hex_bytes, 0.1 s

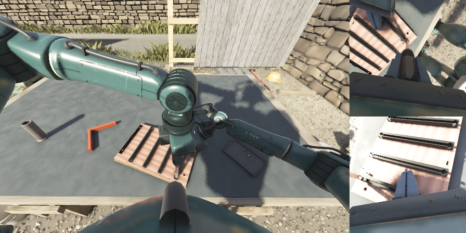R 18 478 319, -71 70 -10, -14 1 99, 2. L 9 331 198, 0 100 0, 20 0 -98, 30. Base. Head 0 43. Camera 511, 0 68 73, 100 0 0

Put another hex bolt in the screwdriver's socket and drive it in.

80E8037EA800800800FED8057B9758800800800FFF800800800800800
